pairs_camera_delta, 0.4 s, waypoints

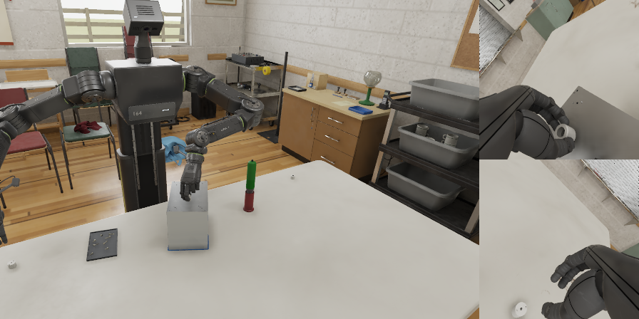R -722 236 951, -5 90 44, 53 40 -75, 26, tips 12 20 105, 20 59 105, 6 59 105, -8 34 56, -18 33 50. L -180 125 1085, -5 91 42, 13 -41 90, 14, tips 14 -26 104, 20 -52 105, 6 -54 105, -8 -36 47, -18 -35 43. Base. Camera 791, 5 -90 -44

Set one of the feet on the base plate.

R: position x=+0 y=+0 z=+0 rotation rx=+0.0 ry=-0.1 rz=-0.1 grip=+1 thumb thumb_x=+0 thumb_y=+0 thumb_z=+0 index index_x=+0 index_y=+1 index_z=+0 ring ring_x=+0 ring_y=+0 ring_z=+0 little little_x=+0 little_y=+0 little_z=+0 | L: position x=+1 y=+3 z=+0 rotation rx=+0.0 ry=+0.2 rz=-0.3 grip=-14 thumb thumb_x=+0 thumb_y=-11 thumb_z=-4 index index_x=-1 index_y=+5 index_z=-2 middle middle_x=+0 middle_y=+6 middle_z=-3 ring ring_x=+0 ring_y=+1 ring_z=+0 little little_x=+1 little_y=+1 little_z=+1 | base forward=+0 left=+0 turn_left=+0.0
